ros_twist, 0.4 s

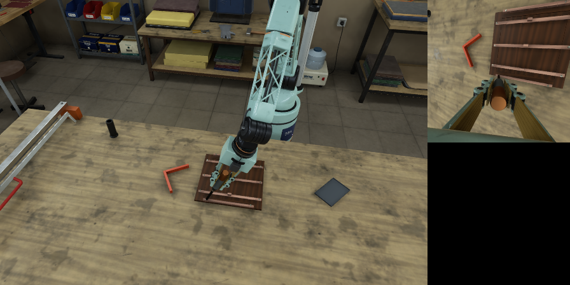R 293 -693 157, -28 -24 -93, 71 60 -37, 30. Base. Camera 856 -1169 1120, -56 45 -70, 63 78 0

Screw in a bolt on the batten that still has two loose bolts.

twist: {linear: {x: 0.020, y: 0.013, z: 0.010}, angular: {x: -0.07, y: 0.08, z: -0.01}}
gripper: {position: 0.000}
cmd_vel: {linear: {x: 0.000, y: 0.000}, angular: {z: 0.000}}
